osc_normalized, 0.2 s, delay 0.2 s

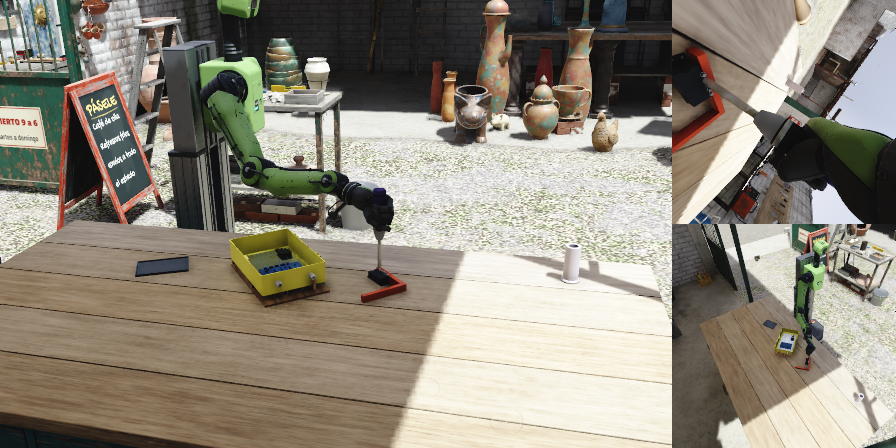R 699 -604 941, 39 -91 -14, 90 41 -14, 0, tips 37 65 103, 19 34 73, 5 34 72, -9 30 67. Base. Camera 1036 -2217 1590, -26 89 -37, 96 27 -3

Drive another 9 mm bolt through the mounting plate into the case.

[-0.004, 0.000, -0.005, 0.006, 0.009, -0.001, 1.00, 0.000, 0.000, 0.000, 0.000, 0.000, 0.000, 0.000, 0.000, 0.000, 0.000, 0.000, 0.000, 0.000, 0.000, 0.000]
